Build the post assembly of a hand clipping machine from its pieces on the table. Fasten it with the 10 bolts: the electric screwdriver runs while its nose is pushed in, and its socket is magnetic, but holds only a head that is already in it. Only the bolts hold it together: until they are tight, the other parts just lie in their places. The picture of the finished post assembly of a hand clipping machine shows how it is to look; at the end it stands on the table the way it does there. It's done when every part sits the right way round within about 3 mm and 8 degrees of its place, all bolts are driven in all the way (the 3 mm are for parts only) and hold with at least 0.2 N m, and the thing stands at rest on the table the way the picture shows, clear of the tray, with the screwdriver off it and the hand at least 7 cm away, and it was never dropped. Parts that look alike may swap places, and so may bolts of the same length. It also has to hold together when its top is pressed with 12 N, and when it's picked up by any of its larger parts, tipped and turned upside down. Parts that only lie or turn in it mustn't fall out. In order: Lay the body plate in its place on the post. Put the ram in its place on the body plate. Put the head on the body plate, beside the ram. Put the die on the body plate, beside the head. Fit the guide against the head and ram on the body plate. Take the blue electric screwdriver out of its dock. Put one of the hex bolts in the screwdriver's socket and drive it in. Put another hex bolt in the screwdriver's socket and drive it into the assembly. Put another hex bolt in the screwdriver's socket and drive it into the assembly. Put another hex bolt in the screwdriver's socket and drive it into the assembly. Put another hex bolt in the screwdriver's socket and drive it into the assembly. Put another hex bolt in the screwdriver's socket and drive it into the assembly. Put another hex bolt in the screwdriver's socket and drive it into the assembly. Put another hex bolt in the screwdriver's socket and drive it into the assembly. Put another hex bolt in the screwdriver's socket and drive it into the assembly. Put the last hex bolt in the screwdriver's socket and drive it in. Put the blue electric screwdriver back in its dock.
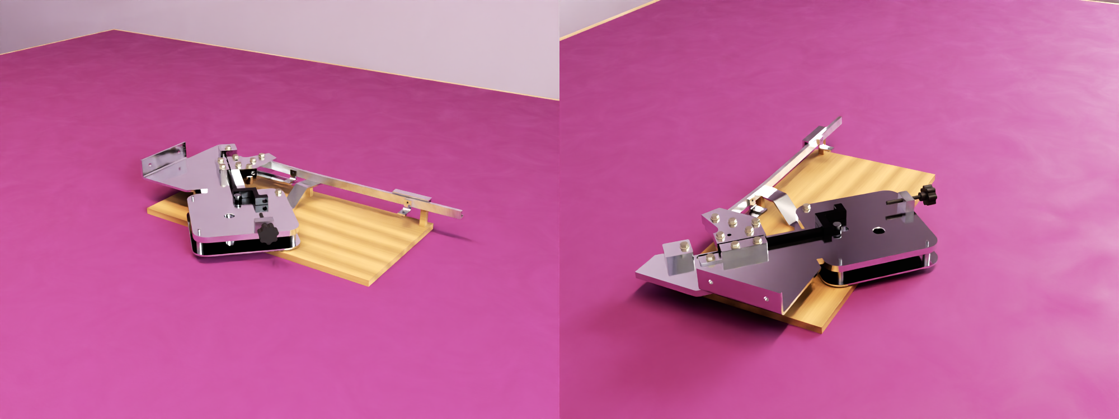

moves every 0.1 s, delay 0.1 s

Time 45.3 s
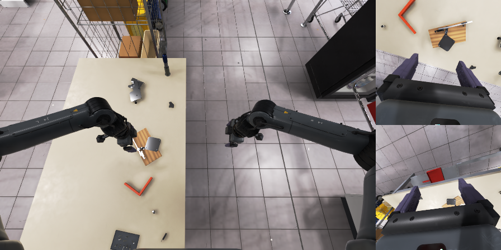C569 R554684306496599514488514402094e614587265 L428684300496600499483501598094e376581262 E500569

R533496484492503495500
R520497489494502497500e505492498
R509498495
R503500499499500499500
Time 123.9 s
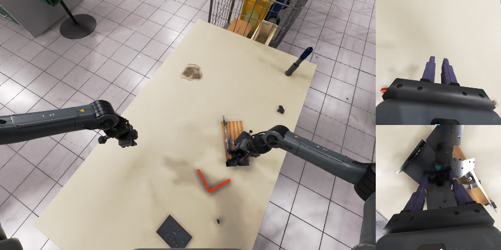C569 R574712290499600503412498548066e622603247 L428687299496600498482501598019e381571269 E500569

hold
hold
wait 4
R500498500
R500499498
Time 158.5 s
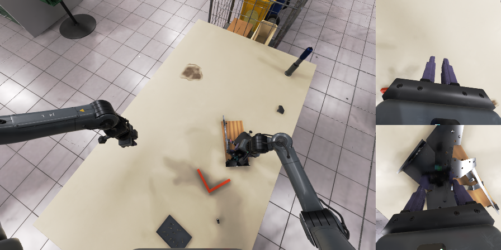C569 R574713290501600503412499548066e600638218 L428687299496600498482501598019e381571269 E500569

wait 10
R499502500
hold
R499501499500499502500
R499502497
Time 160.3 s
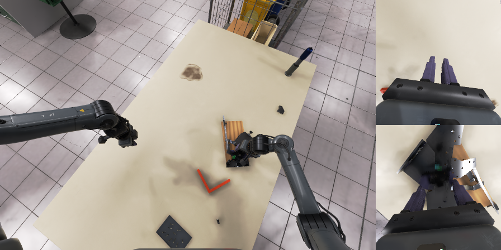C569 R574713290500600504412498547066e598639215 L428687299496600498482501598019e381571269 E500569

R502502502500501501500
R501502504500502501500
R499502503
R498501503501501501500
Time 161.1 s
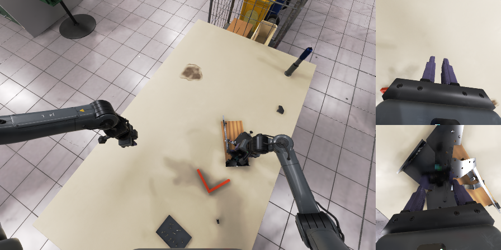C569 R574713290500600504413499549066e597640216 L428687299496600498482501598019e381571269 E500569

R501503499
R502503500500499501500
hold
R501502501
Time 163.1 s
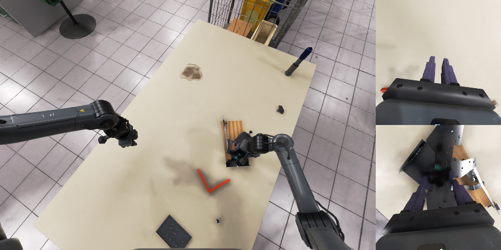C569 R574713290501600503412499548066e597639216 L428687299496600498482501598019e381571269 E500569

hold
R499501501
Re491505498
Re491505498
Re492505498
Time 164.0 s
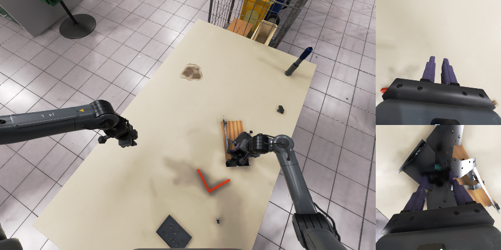C569 R574713290501600503412499548066e595641215 L428687299496600498482501598019e381571269 E500569

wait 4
R498501500
R498502499
R499502499500499502500
R502502500
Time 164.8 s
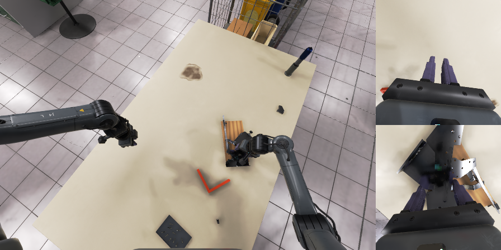C569 R574713290501600504412499548066e595641215 L428687299496600498482501598019e381571269 E500569

R502502502
R502502504500499501500
R500501505
R498501506501500501500
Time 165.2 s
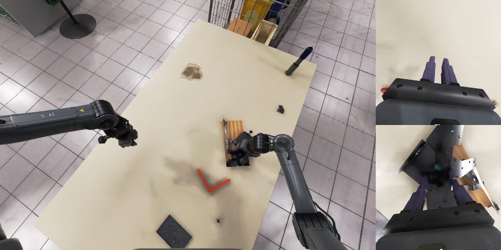C569 R574713290501600503412499547066e595641216 L428687299496600498482501598019e381571269 E500569

R496500505501501501500
R495500504501502502500
R496499502
R499500498501501502500
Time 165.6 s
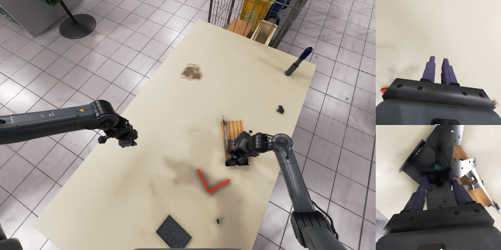C569 R574713291501600503413500549066e594641216 L428687299496600498482501598019e381571269 E500569

R502500498
R504499499
R505500502500499500500
R505501503
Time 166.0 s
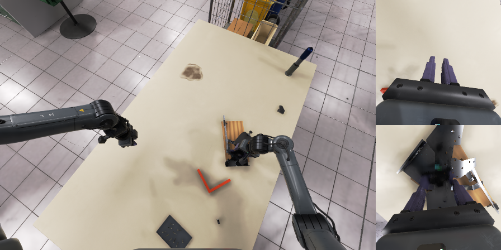C569 R574714290499600504413498549066e595641215 L428686299496600498482501598019e381571269 E500569

R504502504500498500500
R502501504
R501501503501497501500
R500500502
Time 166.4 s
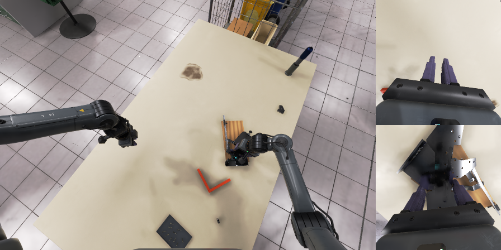C569 R573714290500600502413499549066e594641216 L428687299496600498482501598019e381571269 E500569

R500499501
R501499499501498501500
R502500499
R504501500500500500500
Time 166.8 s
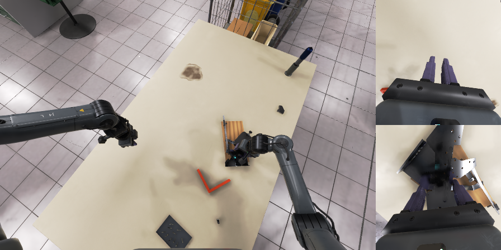C569 R573713290499600503413498549066e595641215 L428686299496600498482501598019e381571269 E500569

R504502501
R504502503
R503502504
R502501505
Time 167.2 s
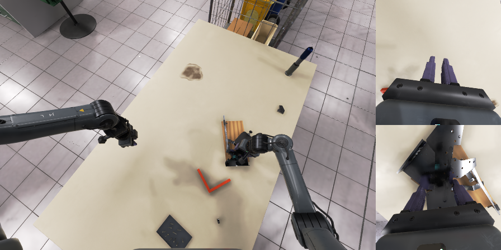C569 R574714290500600503413499549066e595641216 L428687299496600498482501598019e381571269 E500569

R501501504
R500500503501499501500
R501500501501498501500
R501500500
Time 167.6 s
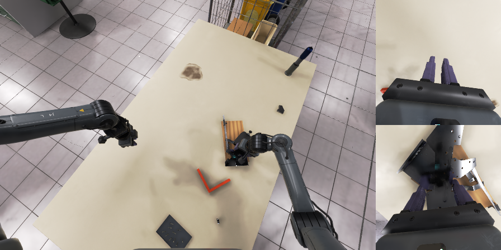C569 R573714290501600502413500549066e594641216 L428687299496600498482501598019e381571269 E500569

R502500499501497501500
R503500499
R504501500
R504501502500499500500
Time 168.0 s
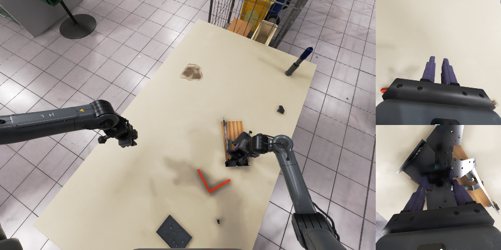C569 R574714290500600503413498549066e595641215 L428686299496600498482501598019e381571269 E500569

R503502503
R502502504501500501500
R502501504501501501500
R501500503
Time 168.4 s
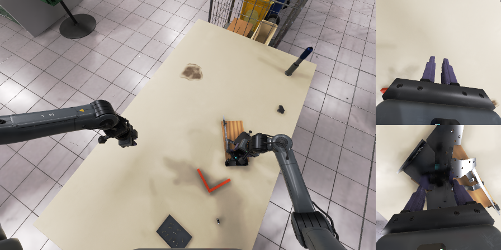C569 R573714290501600503413499549066e594641216 L428687299496600498482501598019e381571269 E500569

hold
R501500502
R502500501501500501500
R502500501501499501500
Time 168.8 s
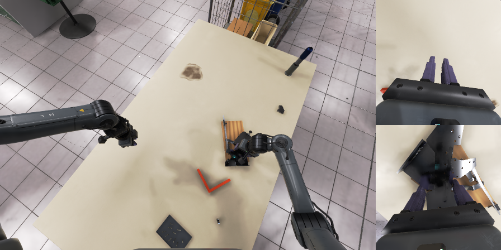C569 R573714290500600503413499549066e594641216 L428687299496600498482501598019e381571269 E500569

R503501501
R503501501500498501500
hold
R503501502
R503501501
R503500500500499501500
hold
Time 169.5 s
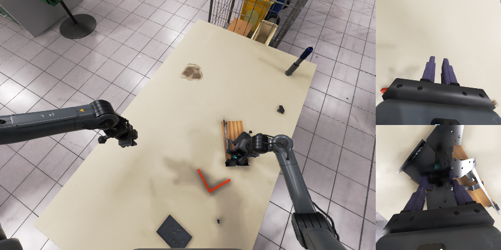C569 R574714290500600503413499549066e595641216 L428687299496600498482501598019e381571269 E500569

hold
hold
hold
Re480509492
hold
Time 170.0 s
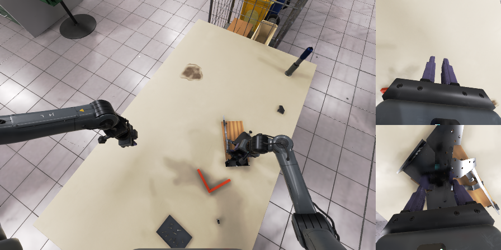C569 R574714290500600503412498548066e595641215 L428687299496600498482501598019e381571269 E500569

hold
R501500500
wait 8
R501501499
R501502497499498500500
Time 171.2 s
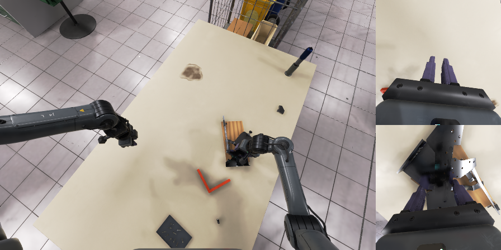C569 R574714290500600503412499548066e589643214 L428687299496600498482501598019e381571269 E500569

R501503496497498499500
R501504496497498498500
R501504497497498499500
R501504499498499500500
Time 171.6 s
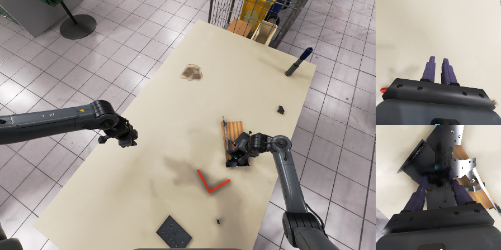C569 R574714290503600500412503548066e588644215 L428687300496600498482501598019e381572269 E500569

R500504501499500501500
R500503501
R500502500
hold
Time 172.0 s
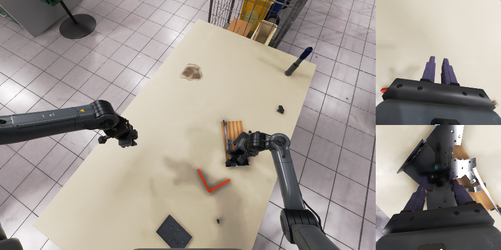C569 R574714290504600498412505548066e587644218 L428687299496600498482501598019e381571269 E500569

R500501500
hold
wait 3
Re496502497
hold
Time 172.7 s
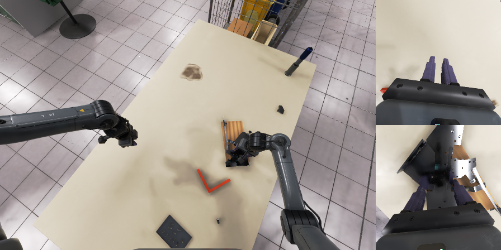C569 R574714290504600499412504548066e587644217 L428687299496600498482501598019e381571269 E500569

hold
hold
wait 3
R500502500501500502500
R501502498502498503500
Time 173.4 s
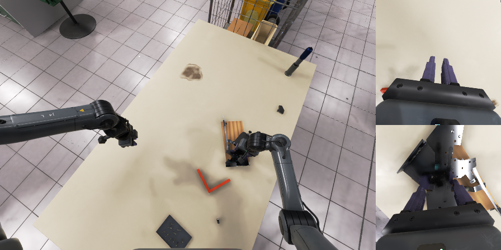C569 R574714290504600499412504548066e586644217 L428687299496600498482501598019e381571269 E500569

R501501496502497502500
R501501496500498500500
R500502498498499499500
R499504501498501499500
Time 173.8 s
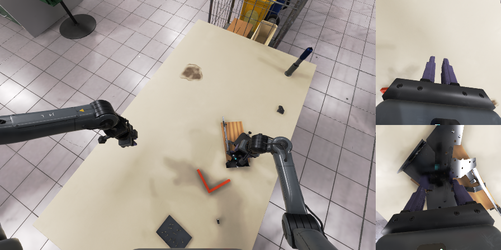C569 R574715290501600500411501546066e588644214 L428687299496600498482501598019e381571269 E500569

R499505503
R499505503501502499500
R499503503
R499502502
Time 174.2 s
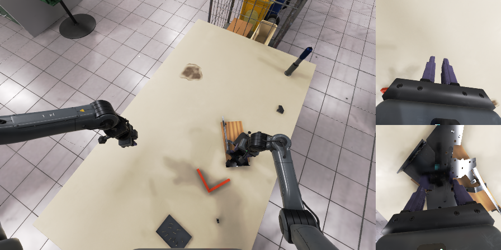C569 R574715290502600497412503547066e586644218 L428687299496600498482501598019e381571269 E500569

R499501502
hold
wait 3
Re493503494
hold
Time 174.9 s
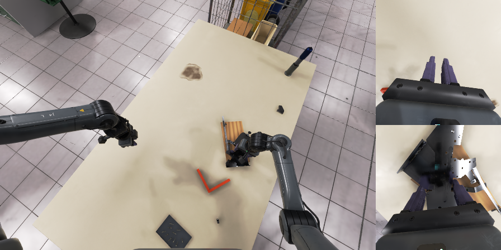C569 R574715290502600498412503547066e586644217 L428687299496600498482501598019e381571269 E500569

hold
hold
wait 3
R499501503501501499514
R499501503501501499507
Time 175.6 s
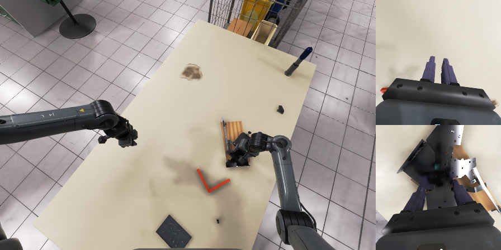C569 R574715290502600498412503547066e584645216 L428687299496600498482501598019e381571269 E500569

hold
hold
R499501502502501499500
hold
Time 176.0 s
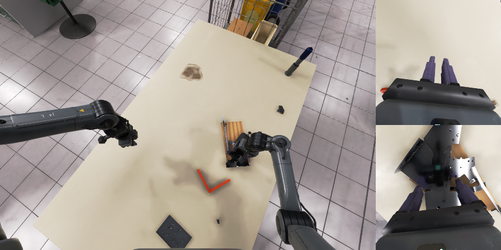C569 R574715290502600498412503547078e584645217 L428687299496600498482501598019e381571269 E500569

R501499500
R500494501
R500488502500500500520e484504502
R500482503501500500500e455510501
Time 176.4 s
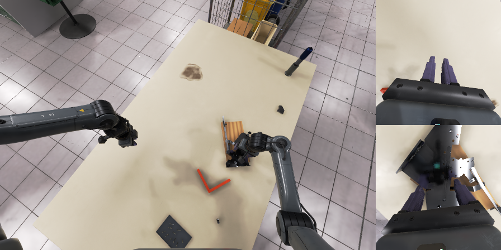C569 R574714290502600499412503547073e584645216 L428687299496600498482501598019e381571269 E500569

R500479501
R498481496
R499482496499500499500
R500485498
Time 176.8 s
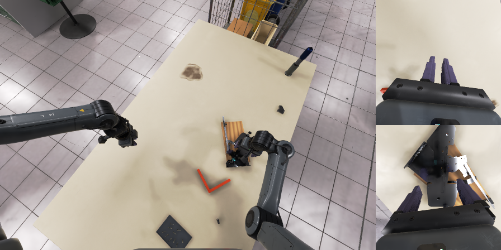C569 R574705290502600500412501548093e560649217 L428687299496600498482501598019e381571269 E500569

R501490500
hold
R500499499499500500500
hold
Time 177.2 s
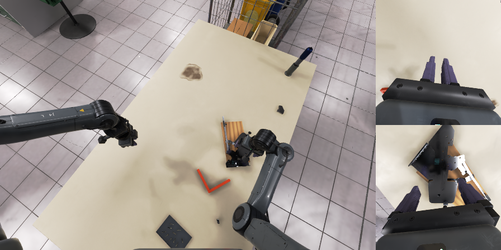C569 R574702290503600499412503547093e549648219 L428687299496600498482501598019e381571269 E500569

hold
hold
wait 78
R500500501
R498497506501499500500e504501498
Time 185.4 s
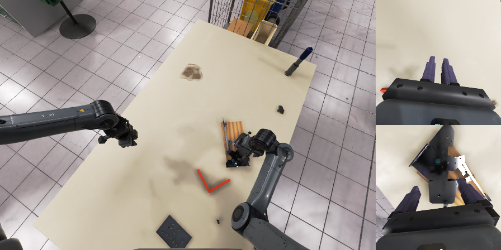C569 R574702290502600499412503548093e549647220 L428687299496600498482501598019e381571269 E500569

R495491516504497500500
R492484528507494499500
R487475541510491499500
R481466551513488499500
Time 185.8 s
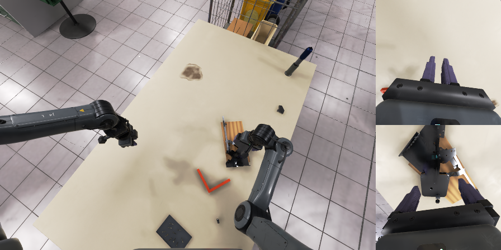C569 R571697299503600506409500542093e551648221 L428687299496600498482501598019e381571269 E500569

R474459556515485499500
R468452558517483499500
R461447557518481498500
R456445552518479497500
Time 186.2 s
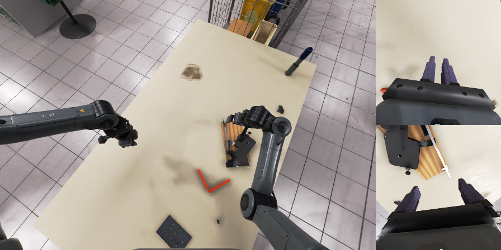C569 R559678323501595530402495519093e556645232 L428687299496600498482501598019e381571269 E500569

R451446544517477496500e520486531
R448449535516476496500e520484531
R448454526514475495500e521482529
R451462516512476494500e522480527
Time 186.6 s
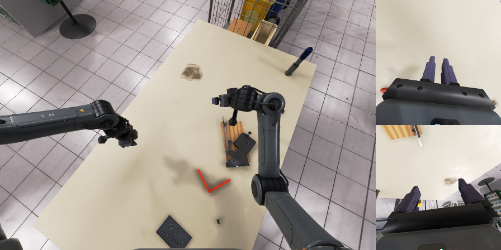C569 R539655341493585551401501483093e565639245 L428686299496600498482501598019e381571269 E500569

R455471508510477494500e522480524
R460480502508479493500e521481521
R466487497506481493500e519481519
R473493494504483494500e517482516
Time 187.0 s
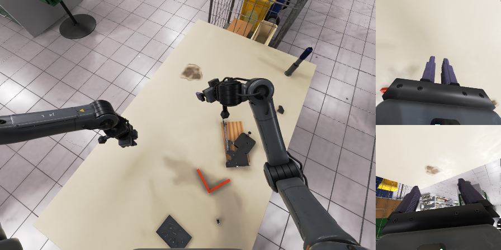C569 R520644345483579559413516453093e574630256 L428687299496600498482501598019e381571269 E500569

R481498493503485494500e515485512
R486501493502488495500e513487510
R491503494501491496500e510490507
R495502496500494497500
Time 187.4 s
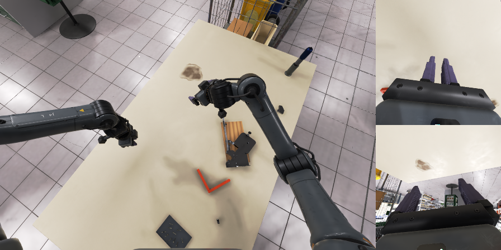C569 R513643343478578558426526438093e580623262 L428687299496600498482501598019e381571269 E500569

R497501498500497499500e503496502
hold
hold
hold
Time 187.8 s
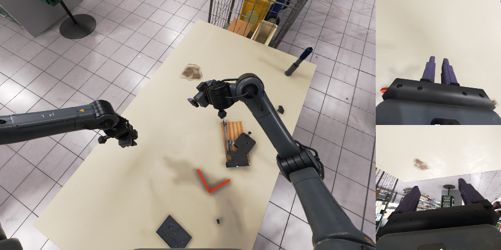C569 R512644342477578558429527435093e582621263 L428687299496600498482501598019e381571269 E500569

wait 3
R499501499500499500500
R498502498500497499500e503497502
R497504496500495497500e506493505
R497506493500493495500e509489506
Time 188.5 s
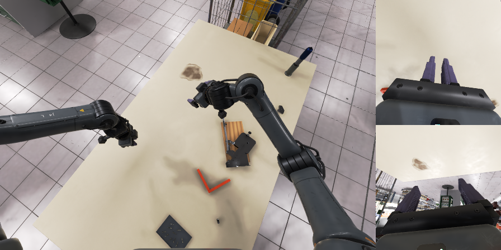C569 R511644341476579557431528433093e583621263 L428687299496600498482501598019e381571269 E500569

R497510490500491494500e512486507
R500515487499489493500e515484507
R505520484497488491500e517481508
R511525482496487490500e519477507
